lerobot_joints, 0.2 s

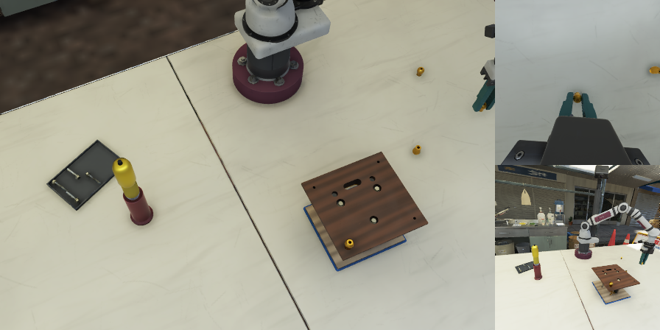R joints -50 53 75 -16 60 49, 320 380 52, 0 0 -100, -26 -97 0, 16. Camera 719 -395 1005, -45 21 -87, 43 90 0
{"j1.pos": -50.1, "j2.pos": 53.2, "j3.pos": 75.2, "j4.pos": -16.2, "j5.pos": 60.0, "j6.pos": 48.9, "grip.pos": 20}

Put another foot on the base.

{"j1.pos": -47.7, "j2.pos": 50.8, "j3.pos": 74.6, "j4.pos": -17.5, "j5.pos": 63.8, "j6.pos": 47.1, "grip.pos": 15}
